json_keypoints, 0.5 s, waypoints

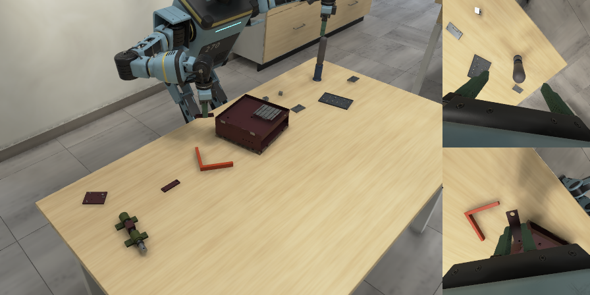R 447 -407 911, 0 0 -100, -80 59 0, 21. L 450 388 1045, 0 0 -100, -50 87 0, 110. Base. Camera 1436 -1267 1768, -56 54 -62, 70 72 0
{"right": {"points": [447.0, -406.8, 1030.6, 463.8, -419.1, 910.7, 431.1, -394.9, 910.5]}, "left": {"points": [450.5, 388.3, 1165.3, 417.9, 444.4, 1045.2, 482.8, 331.8, 1045.3]}, "base": [0.0, 0.0, 0.000]}

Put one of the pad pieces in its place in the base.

{"right": {"points": [462.5, -283.5, 1035.6, 473.1, -282.6, 915.6, 453.1, -283.3, 915.5]}, "left": {"points": [450.4, 388.8, 1165.0, 417.7, 444.9, 1045.0, 482.6, 332.3, 1045.0]}}
